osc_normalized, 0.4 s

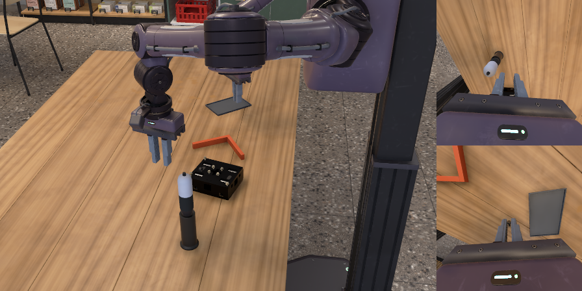R 359 -382 84, -2 5 -100, 60 -80 -6, 8. L 448 267 253, 0 0 -100, 96 -28 0, 20. Base. Camera 144 1197 896, 15 -83 -53, -99 -17 -3

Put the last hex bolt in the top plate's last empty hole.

[-0.081, 0.533, 0.105, 0.190, -0.215, 0.084, 1.00, 0.001, 0.002, -0.001, 0.000, 0.000, 0.000, 0.64, 0.000, 0.000, 0.000]
